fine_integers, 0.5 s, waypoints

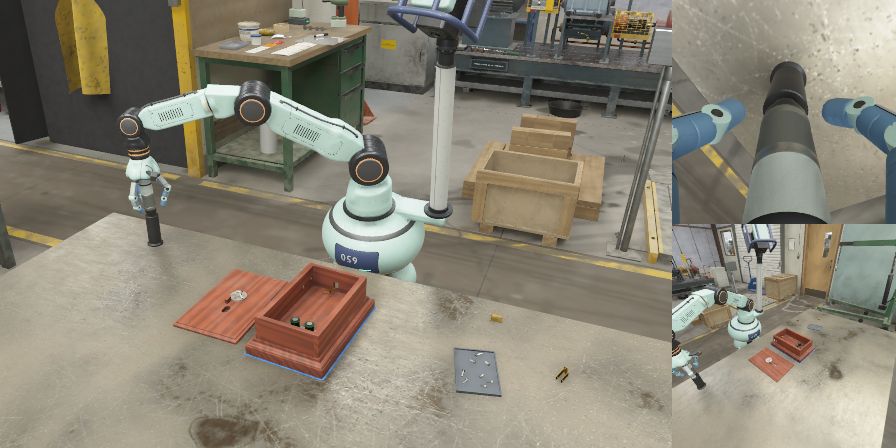R 263 -582 134, -2 6 -100, 50 -87 -6, 61, tips 0 -39 147, 34 19 147, -33 19 147. Base. Camera 1561 565 907, -82 -34 -45, -39 92 2
26343,-58247,13362,-29771,-7929,54,6130,0,-3898,14654,3355,1925,14663,-3318,1911,14674,0,0,0

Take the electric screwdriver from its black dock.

26343,-58249,13164,-29766,-7922,66,1075,0,-1687,14042,665,392,13637,-624,334,13649,7,24,-1
